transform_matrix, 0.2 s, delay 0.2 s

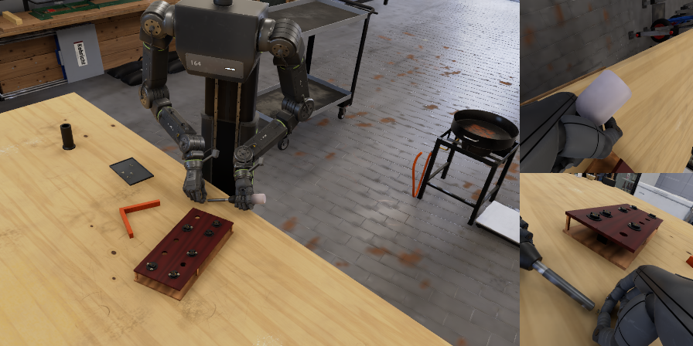R 310 31 757, 0 37 -93, 100 0 0, 0, tips 15 33 90, 16 44 91, 6 37 56, -8 35 50, -18 34 45. L 363 186 813, 99 3 11, -9 -41 91, 0, tips 29 -53 86, 17 -30 59, 5 -29 59, -8 -25 55, -18 -25 53. Base. Camera 1541 431 1787, -81 -14 -57, -22 97 8
right matrix: 0.000 1.000 0.000 0.310 0.928 0.000 0.373 0.031 0.373 0.000 -0.928 0.757; gripper: 0.000; thumb: 0.015 0.033 0.090; index: 0.016 0.044 0.091; middle: 0.006 0.037 0.056; ring: -0.008 0.035 0.050; little: -0.018 0.034 0.045
left matrix: -0.070 -0.087 0.994 0.363 0.910 -0.415 0.028 0.186 0.410 0.906 0.108 0.813; gripper: 0.000; thumb: 0.029 -0.053 0.086; index: 0.017 -0.030 0.059; middle: 0.005 -0.029 0.059; ring: -0.008 -0.025 0.055; little: -0.018 -0.025 0.053
base: 0.000 0.000 0.000

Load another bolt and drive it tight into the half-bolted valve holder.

right matrix: 0.001 1.000 -0.001 0.310 0.928 -0.001 0.372 0.031 0.372 -0.002 -0.928 0.755; thumb: 0.015 0.036 0.089; index: 0.016 0.040 0.090; middle: 0.006 0.037 0.054; ring: -0.008 0.036 0.049; little: -0.018 0.034 0.044
left matrix: -0.069 -0.084 0.994 0.362 0.909 -0.417 0.028 0.177 0.412 0.905 0.105 0.813; thumb: 0.028 -0.055 0.085; index: 0.018 -0.040 0.047; middle: 0.004 -0.037 0.049; ring: -0.009 -0.035 0.044; little: -0.018 -0.034 0.038
